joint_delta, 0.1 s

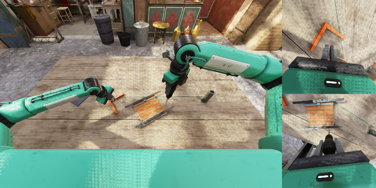R joints 87 42 -76 126 -86 101 47, 445 -147 269, 1 0 -100, 59 -81 1, 38. L joints 55 55 -73 121 61 -69 -56, 517 191 83, 26 -27 -93, 81 -46 36, 6. Torso joints 620. Base. Head 0 52. Camera 130 0 644, 61 0 -79, 0 -100 0

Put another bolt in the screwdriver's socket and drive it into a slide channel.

R501500500500501501500490 L500515529441554466606502 B500500500 E500500
